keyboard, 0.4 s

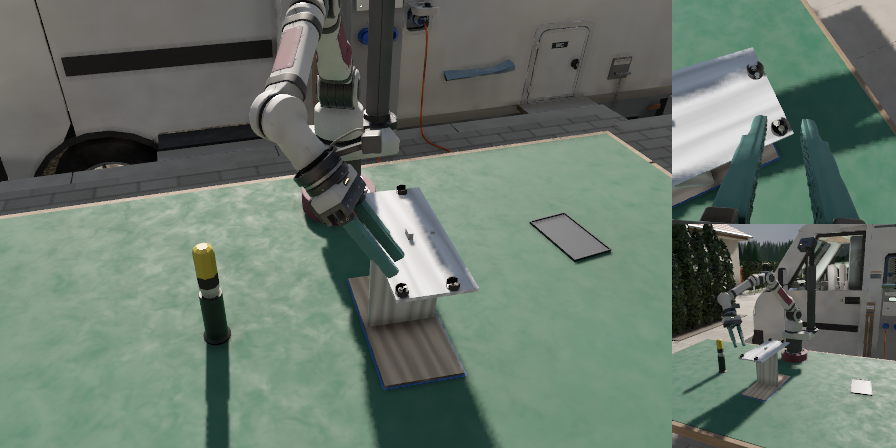R 76 495 610, 61 76 -23, -30 -5 -95, 29. Camera 745, 0 58 81, 100 0 0

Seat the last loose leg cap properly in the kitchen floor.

> d9 f22 s3 i2 q1 l3
